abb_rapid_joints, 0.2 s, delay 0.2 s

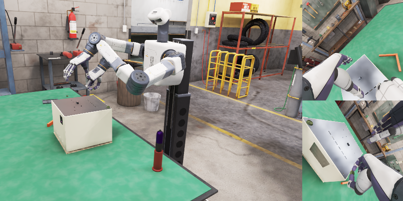R joints 101 14 -101 108 55 -78 72, 523 46 234, 13 -20 -97, 91 41 4, 4, tips 17 32 107, 18 59 108, 7 45 65, -11 42 57, -22 41 52. L joints 75 26 -50 98 45 -103 50, 613 118 333, 0 0 -100, -100 0 0, 96, tips 15 12 123, 21 -106 124, 4 -106 125, -13 -107 122, -28 -104 102. Torso joints 680. Base. Camera 836 1414 655, -43 -84 -32, -90 44 5
T_ROB_R: MoveAbsJ [100.8,14.0,-100.9,107.9,55.3,-77.7,72.4], vmax, fine, tool0;
T_ROB_R: g_MoveTo 4.4;
T_ROB_R: Set_thumb [17.5,32.4,106.7];
T_ROB_R: Set_index [18.2,58.9,107.9];
T_ROB_R: Set_middle [6.7,44.8,64.8];
T_ROB_R: Set_ring [-10.5,42.1,57.3];
T_ROB_R: Set_little [-21.7,41.0,52.0];
T_ROB_L: MoveAbsJ [74.7,26.4,-49.9,98.3,45.5,-103.2,49.7], vmax, fine, tool0;
T_ROB_L: g_MoveTo 96.0;
T_ROB_L: Set_thumb [15.0,12.0,123.1];
T_ROB_L: Set_index [21.1,-105.6,124.2];
T_ROB_L: Set_middle [4.0,-106.2,125.3];
T_ROB_L: Set_ring [-12.6,-106.9,121.5];
T_ROB_L: Set_little [-28.1,-104.4,102.2];
Set_torso [680.3];
Set_base [0.0,0.0,0.0];

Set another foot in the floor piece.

T_ROB_R: MoveAbsJ [98.9,13.1,-102.0,107.1,53.1,-76.3,72.1], vmax, fine, tool0;
T_ROB_R: g_MoveTo 0.0;
T_ROB_R: Set_thumb [18.1,35.4,104.2];
T_ROB_R: Set_index [19.2,54.5,105.7];
T_ROB_R: Set_middle [6.8,44.9,64.8];
T_ROB_R: Set_ring [-10.7,42.3,57.0];
T_ROB_R: Set_little [-21.3,41.0,52.0];
T_ROB_L: MoveAbsJ [74.7,26.4,-49.8,98.4,45.5,-103.2,49.7], vmax, fine, tool0;
